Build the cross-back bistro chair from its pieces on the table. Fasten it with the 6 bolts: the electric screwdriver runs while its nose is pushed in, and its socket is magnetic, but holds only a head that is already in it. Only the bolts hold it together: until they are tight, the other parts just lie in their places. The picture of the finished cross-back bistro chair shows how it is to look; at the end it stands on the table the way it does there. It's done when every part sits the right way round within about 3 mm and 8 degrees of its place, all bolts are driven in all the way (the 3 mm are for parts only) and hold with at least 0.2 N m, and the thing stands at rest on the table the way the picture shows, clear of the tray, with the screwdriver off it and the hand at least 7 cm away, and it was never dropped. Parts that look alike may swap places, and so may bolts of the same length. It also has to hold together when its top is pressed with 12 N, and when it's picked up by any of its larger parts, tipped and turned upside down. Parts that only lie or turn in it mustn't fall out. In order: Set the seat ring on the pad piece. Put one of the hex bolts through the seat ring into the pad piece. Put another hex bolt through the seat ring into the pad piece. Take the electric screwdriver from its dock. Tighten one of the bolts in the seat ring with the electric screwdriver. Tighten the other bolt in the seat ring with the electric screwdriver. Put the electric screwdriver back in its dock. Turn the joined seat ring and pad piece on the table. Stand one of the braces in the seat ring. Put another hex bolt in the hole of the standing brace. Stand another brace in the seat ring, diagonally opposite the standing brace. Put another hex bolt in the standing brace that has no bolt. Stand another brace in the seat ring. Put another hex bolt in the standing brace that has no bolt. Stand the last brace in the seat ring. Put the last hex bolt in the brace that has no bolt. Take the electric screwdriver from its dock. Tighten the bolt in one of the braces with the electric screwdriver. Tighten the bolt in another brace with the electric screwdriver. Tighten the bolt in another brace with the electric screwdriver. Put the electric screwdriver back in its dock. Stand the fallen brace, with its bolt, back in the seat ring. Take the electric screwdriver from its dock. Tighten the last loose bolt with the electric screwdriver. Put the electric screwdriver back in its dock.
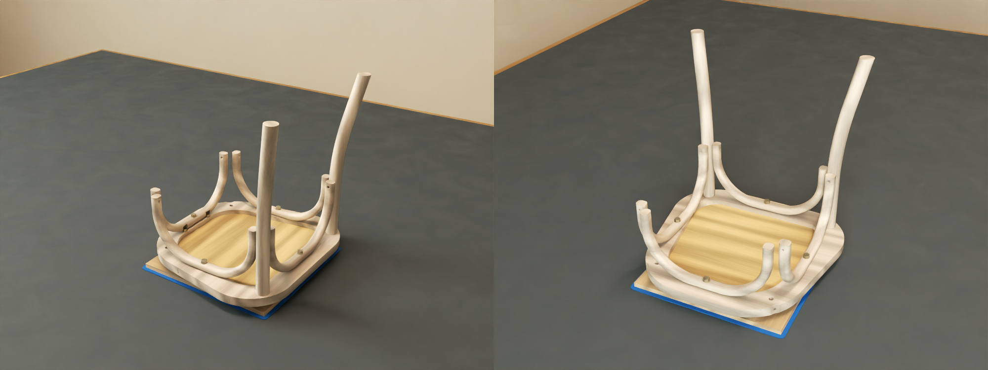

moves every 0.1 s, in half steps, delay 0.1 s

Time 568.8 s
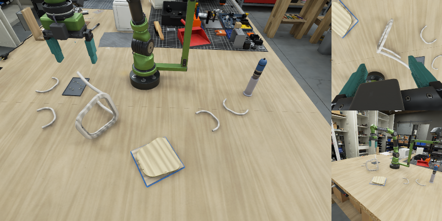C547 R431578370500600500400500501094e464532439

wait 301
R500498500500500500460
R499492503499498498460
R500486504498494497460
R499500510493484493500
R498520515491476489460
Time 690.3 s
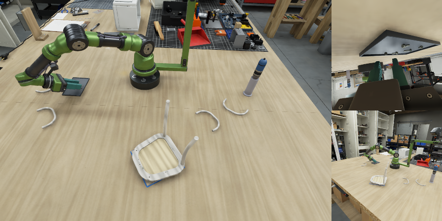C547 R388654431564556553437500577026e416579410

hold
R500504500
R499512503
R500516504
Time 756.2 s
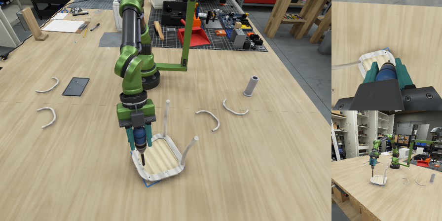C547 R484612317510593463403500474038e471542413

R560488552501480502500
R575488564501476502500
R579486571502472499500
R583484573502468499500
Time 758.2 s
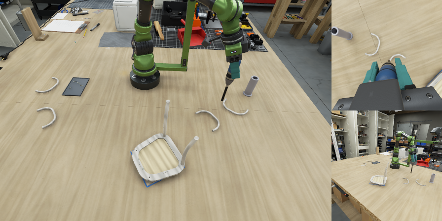C547 R568598389536593493484499401038e483533437

R580484573502468499500
R579484571502466499500
R579484571499466498500
R578484572499468498500
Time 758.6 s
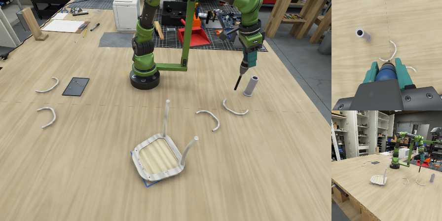C547 R586595405536593503509500400038e491536431

R578486572502468499500
R578488572502468499500
R578486572499470498500
R578488572499472498500
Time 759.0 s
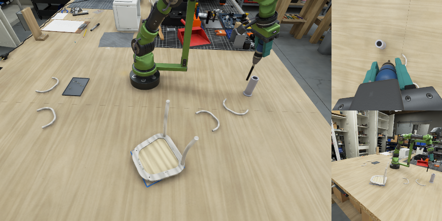C547 R603592421534593512533500405038e505543428

R576494570501474497500
R555528551501480497500e556548491
R530566526500490500500
R510590505
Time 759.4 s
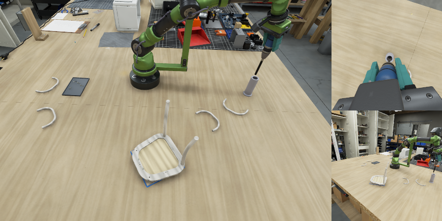C547 R616596434533593517548500412038e521553428

R500596500
R496586498
R497570499
R499552498500498500500
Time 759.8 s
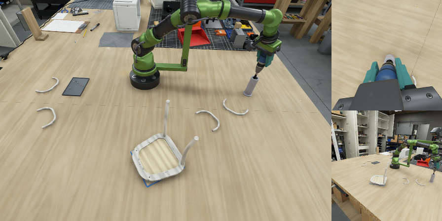C547 R617615434532593518548500413038e521556423

R498536497
R499524498500500500500
R500512500
R500510500
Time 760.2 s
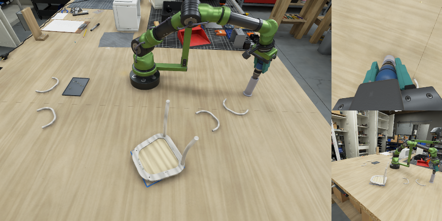C547 R617623434533593518549499413038e522558422

R500506500e502506492
hold
hold
hold
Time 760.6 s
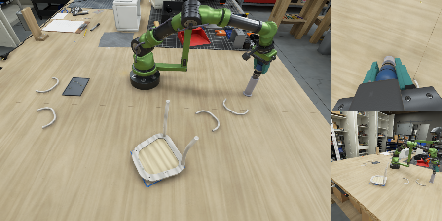C547 R618624434533593518549499413038e522559420

hold
hold
R497502499500500500514
hold
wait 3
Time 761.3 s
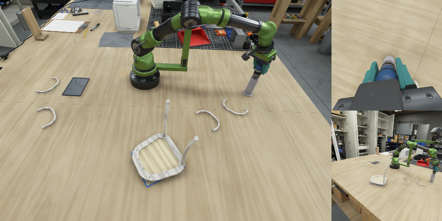C547 R617624434534592518549499413047e522559420

hold
hold
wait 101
R500492500
R501478502
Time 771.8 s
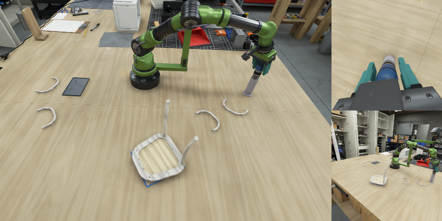C547 R617624434533593518549499413052e522559420

R501454502
R501430502
R500410500
R497400499
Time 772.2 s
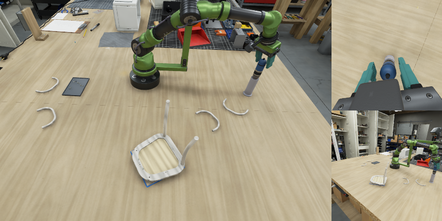C547 R617612434533593518549499413052e521557422

R476416484498504501492
R444454462495512503500
R420484446490516504500
R411496440490518504500
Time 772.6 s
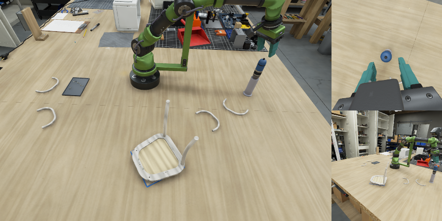C547 R609598429533593513544497410052e515550425

R409502441489520505500
R409504441490522506500
R409504441490522506500
R407502440490520506500
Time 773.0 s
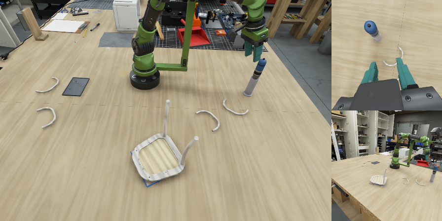C547 R589598416532595501530491405044e497539428

R406500443491520508500
R408498442491520508500
R407498440492520510500
R405500439492520510500
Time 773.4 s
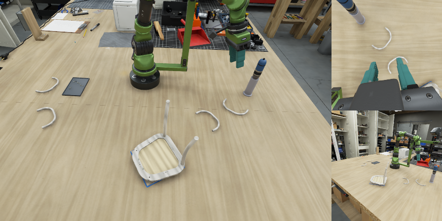C547 R569598403526596489515485402044e484533438

R407502440492520510500
R408502442492520510500
R409502444495520510500
R408500446495522510500
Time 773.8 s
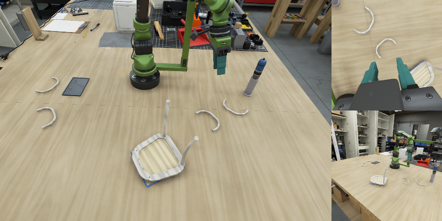C547 R549598390518597481502480402044e478530447

R406500448495522510500
R408500446496520512500
R408502446496520512500
R407500445496522512500
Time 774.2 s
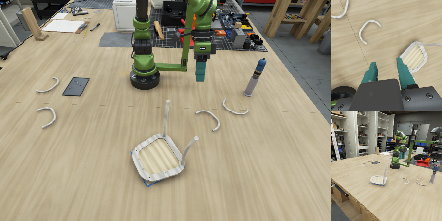C547 R529598378507597476488477404044e476530452

R407500445496520512500
R408500446497518511500
R421510452499514510500
R444528462500510507500
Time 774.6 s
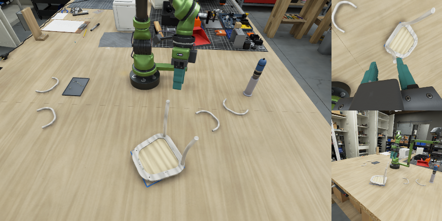C547 R509599367495596473476473407044e476530450

R468536475499506503500
R488534489
R497524495
R501514497
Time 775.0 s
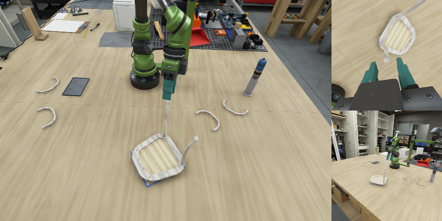C547 R503606362492596474473473408044e475530446

R502506499
hold
hold
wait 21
R499506498
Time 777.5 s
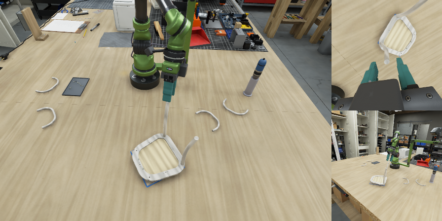C547 R503607362492596474473472408044e475531445

R500516496
R499524494
R497528492
R499528491
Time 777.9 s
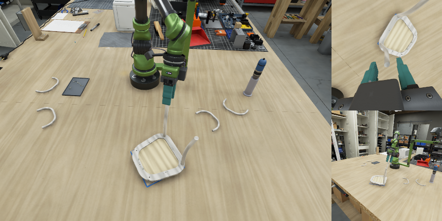C547 R502611361492596474473472408044e475531443

R500526493
R501520494
R500516496
R498510497
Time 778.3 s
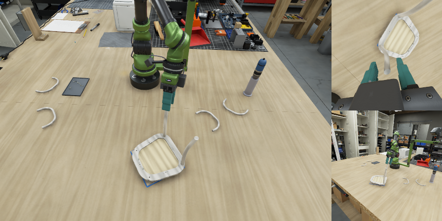C547 R503616359492596474473473408044e475531439

R498506497
R501504497
hold
hold
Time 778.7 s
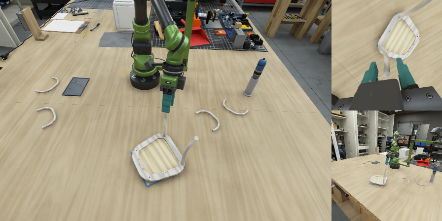C547 R502617359492596474473472408044e475532438

R500500500500500500460
R500500500500500500460
R500500500500500500460
hold
R500500500500500500467
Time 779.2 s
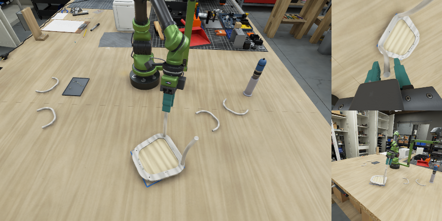C547 R502617359492596473473472408026e475532438

hold
hold
hold
hold
hold
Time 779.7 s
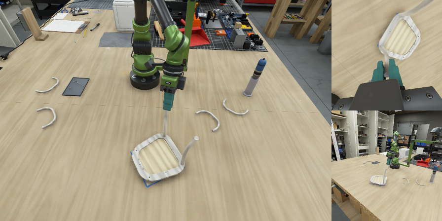C547 R502617359493596475473474407013e475532438

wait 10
R499494498
R502484499500500500500
R506476499500504500500
R511472498498512501500
R518478496496518500500
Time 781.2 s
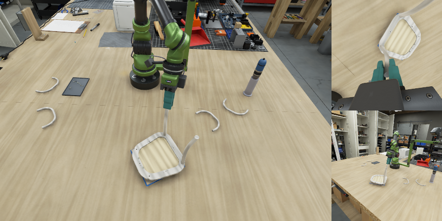C547 R503615359492597476472475407013e475532438

R524488492496526500500
R525496491498530501500
R527498490497532499500
R526498489497532499500
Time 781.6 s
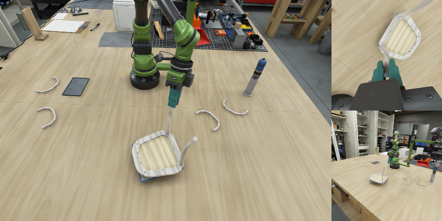C547 R508612358487597477456474414013e477533434

R524500485497530499500
R523500484497530499500
R522498482498532501500
R521498480498532501500
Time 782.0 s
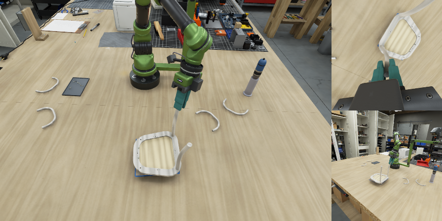C547 R513612355483597480436474428013e480535427

R520500478498530501500e515520460
R520498478498530501500
R517498478497532499500
R514498477497532502500
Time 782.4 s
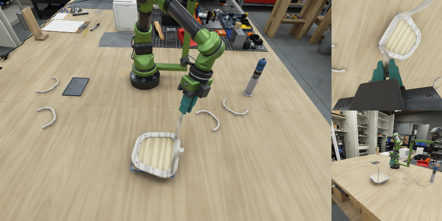C547 R517612350478597485421474445013e483540419

R513500475498530501500
R510500475498530501500
R510498475498532501500
R508498474498530501500
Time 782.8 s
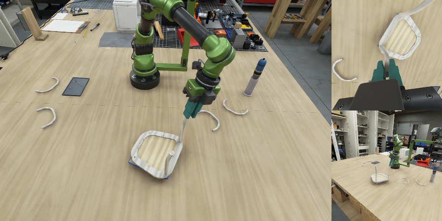C547 R520612345476597491410474466013e488545412

R505500478498528501500
R502500480498526501500
R503502482498522501500
R500508486499516503500
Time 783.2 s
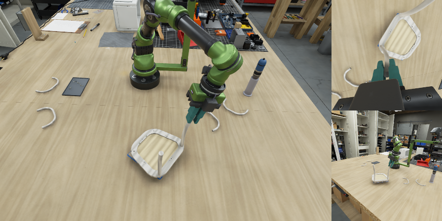C547 R522612341475597496404474487013e492550406

R499514491499508503500
R500512496499504503500
R499506498
hold
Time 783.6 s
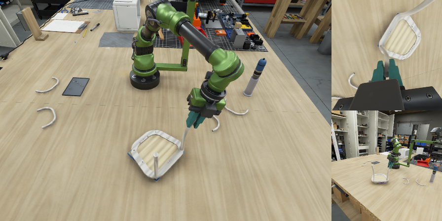C547 R522615338474597498404474495013e493553404

hold
hold
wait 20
R497502499
R496504498502500499500
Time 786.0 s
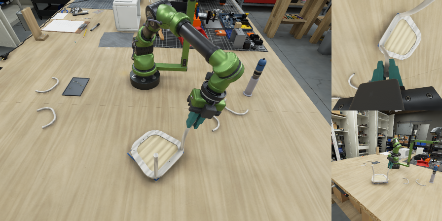C547 R522615338474597498404474495013e494553404

R496504498
R499504498
R500504500
R500502500
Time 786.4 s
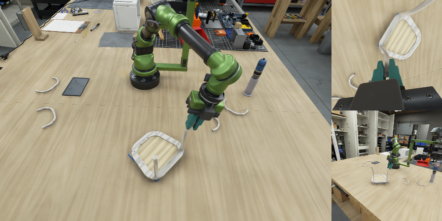C547 R521616338475597499403475495013e493554403

R500502500
R498504501
R498504501
R497504499
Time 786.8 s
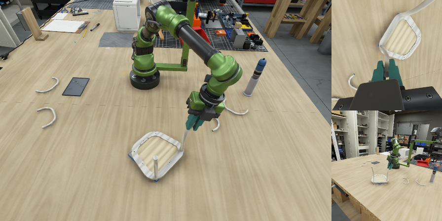C547 R521617338475597499403475495013e493554403

R499504498
hold
hold
R499504498
hold
hold
hold
R499504498500500500531
R499506498
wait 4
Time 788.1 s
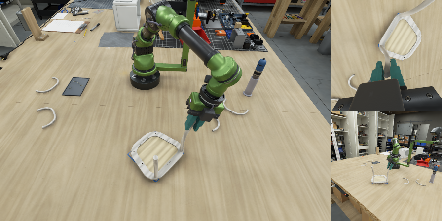C547 R521618338475597499403475495025e493554403

hold
hold
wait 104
R500498500
R503488501
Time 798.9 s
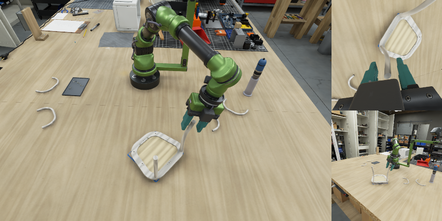C547 R521618338475597499403475495044e493554403

R507472500
R512448500
R519430500502500499482
R524416501502502499500
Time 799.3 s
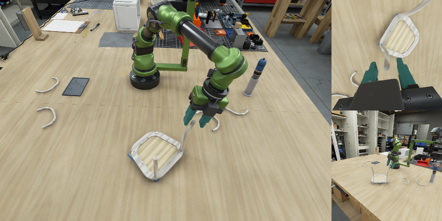C547 R523610338475597499403475495044e495554403

R528414506503502498500
R538462523510506489500
R548526539519512481500
R547562546524514478500
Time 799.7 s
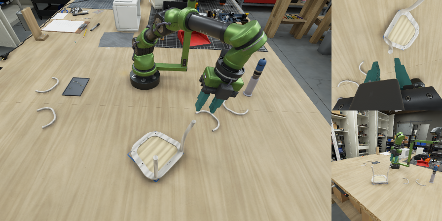C547 R531598341481598505402481497028e501558402

R543566546525516480500
R543564546526516481500
R544564544528516480500
R545564543529514482500
